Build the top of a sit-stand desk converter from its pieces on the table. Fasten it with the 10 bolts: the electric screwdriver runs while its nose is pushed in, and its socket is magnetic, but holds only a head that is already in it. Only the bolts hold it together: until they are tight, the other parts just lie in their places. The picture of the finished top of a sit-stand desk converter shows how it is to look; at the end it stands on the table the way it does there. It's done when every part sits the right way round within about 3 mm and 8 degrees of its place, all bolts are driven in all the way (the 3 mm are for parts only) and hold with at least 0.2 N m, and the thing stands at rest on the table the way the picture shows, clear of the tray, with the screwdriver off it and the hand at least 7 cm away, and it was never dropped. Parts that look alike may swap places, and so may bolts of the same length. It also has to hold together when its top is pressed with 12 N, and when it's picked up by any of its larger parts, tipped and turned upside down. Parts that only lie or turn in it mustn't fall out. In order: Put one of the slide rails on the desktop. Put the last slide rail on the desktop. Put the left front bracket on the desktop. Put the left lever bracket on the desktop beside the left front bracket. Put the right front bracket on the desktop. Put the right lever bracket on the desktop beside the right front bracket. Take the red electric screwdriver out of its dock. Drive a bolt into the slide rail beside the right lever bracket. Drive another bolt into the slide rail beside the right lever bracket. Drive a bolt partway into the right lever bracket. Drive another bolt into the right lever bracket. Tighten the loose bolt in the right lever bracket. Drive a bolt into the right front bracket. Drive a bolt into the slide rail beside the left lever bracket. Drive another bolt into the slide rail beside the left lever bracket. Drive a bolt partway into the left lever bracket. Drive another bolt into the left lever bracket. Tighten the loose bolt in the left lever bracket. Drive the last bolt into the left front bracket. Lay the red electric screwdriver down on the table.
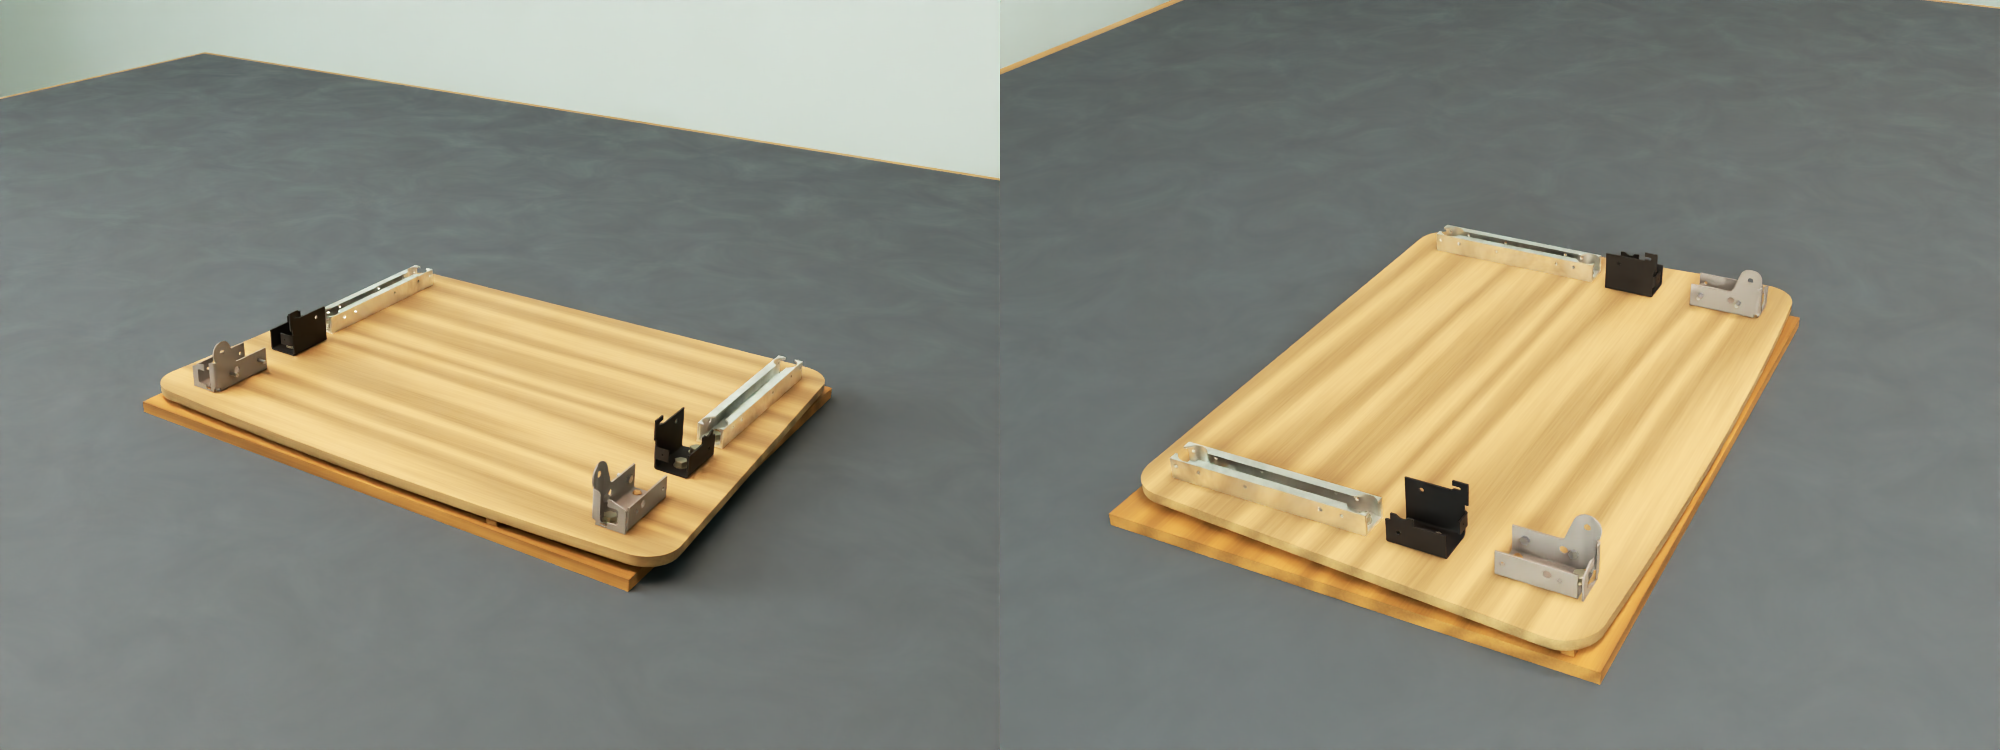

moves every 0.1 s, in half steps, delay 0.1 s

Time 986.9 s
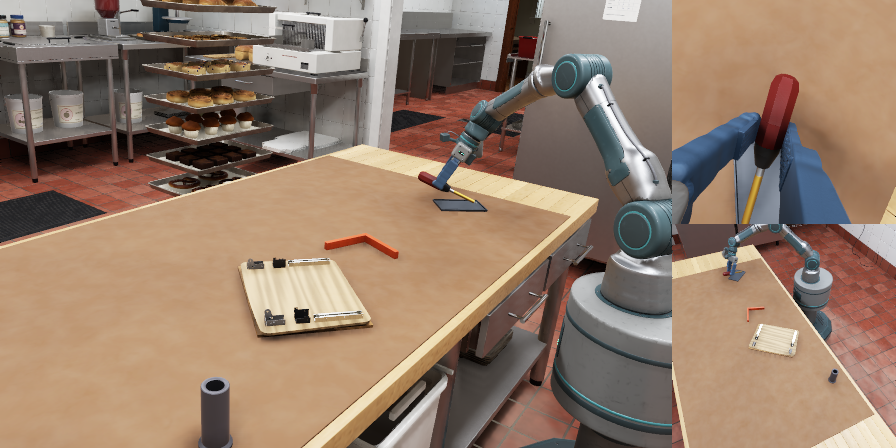C521 R585637704454589505525508597030e650538622

R474446456499496502500
R459448434497492505500
R446462413495486509500
R437476396494482510500
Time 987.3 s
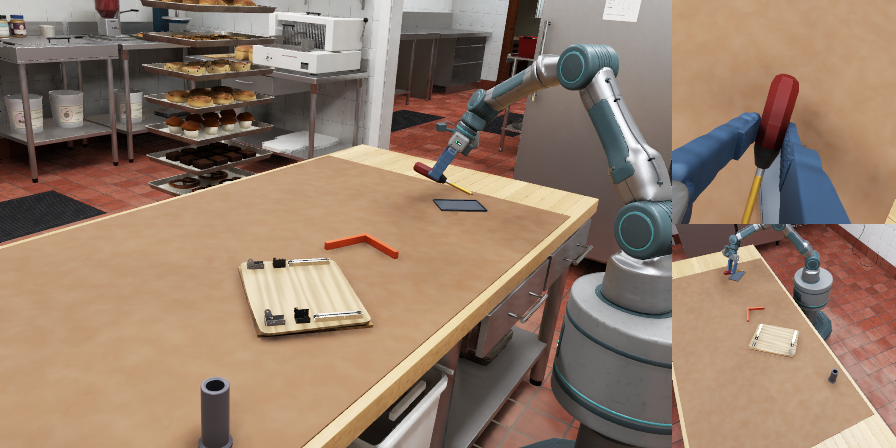C521 R578628693452588502520509597030e649532615

R435482386492480514500
R436482384492478514500
R438480385492478514500
R439480384491478516500
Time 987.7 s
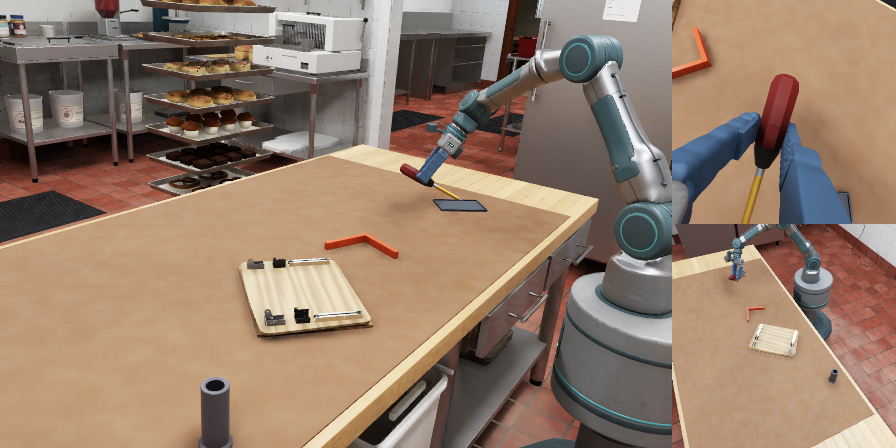C521 R564625670445583491505514599030e647527606

R440478382493478517500
R441480385493478517500
R440480386491478516500
R440482389491478516500
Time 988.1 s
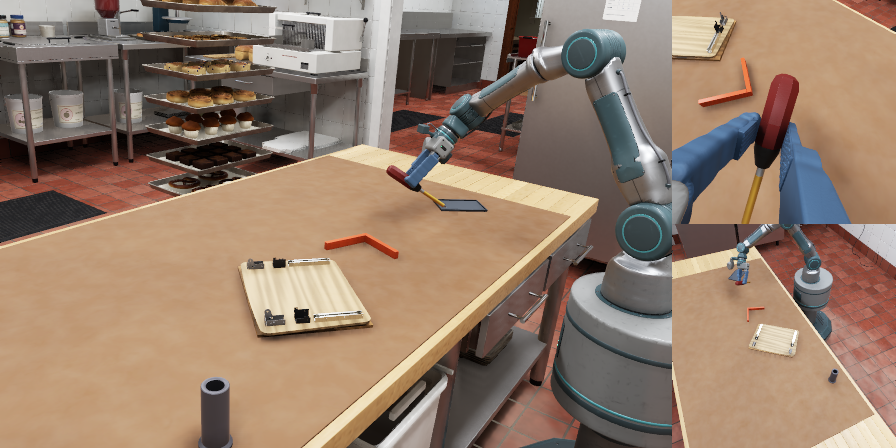C521 R551621646438575478488519597030e644523598

R442480390491478516500
R444478391491478516500
R444480391491480516500
R444482391492480518500
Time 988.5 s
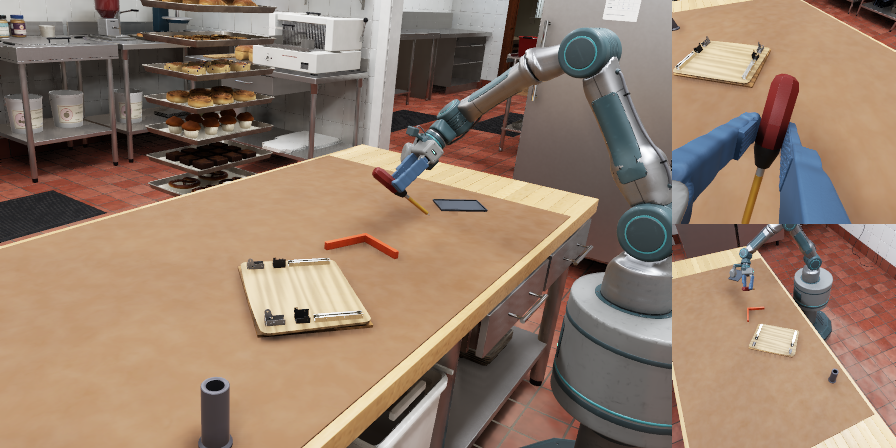C521 R538618623435567463470522593030e640523592

R446480392492480518500
R449480394490480517500
R453480396490480517500
R452484398490480517500
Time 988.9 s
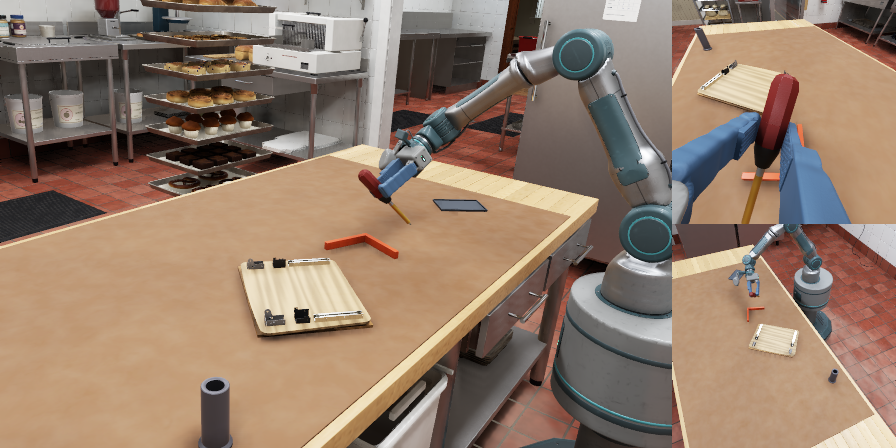C521 R526614601434556451455522586030e634523587

R452486398490480517500
R452486398490480517500
R452484398489480516500
R451482399489482516500
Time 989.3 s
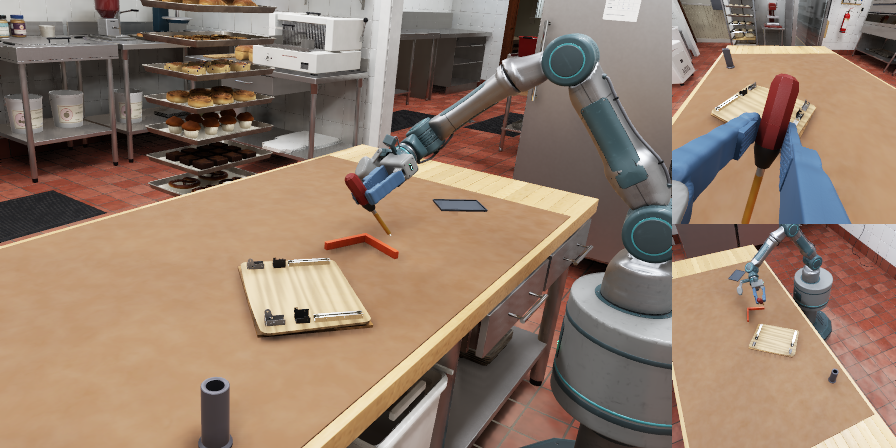C521 R515612579436545438440521577030e627526583

R452482402490482517500
R455480404489484519500
R456482407488484518500
R456482407488484518500
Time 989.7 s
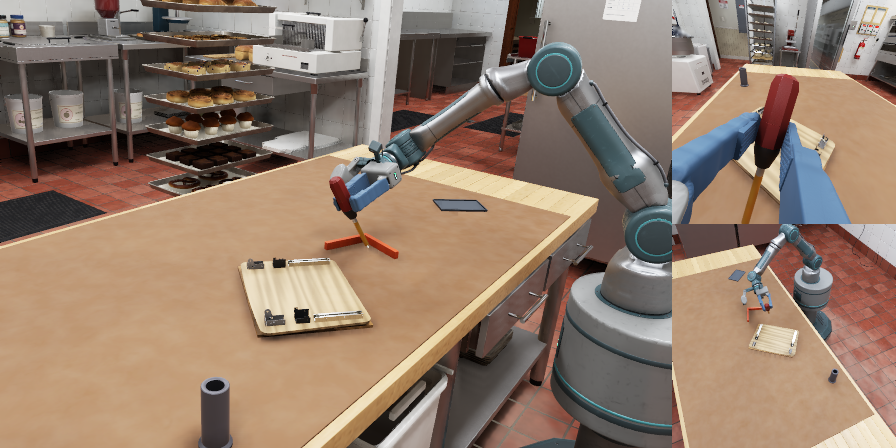C521 R505608558440532427428518567030e618531579

R455484408489484516500
R456484407488484518500
R455486408486484517500
R455486408486486517500
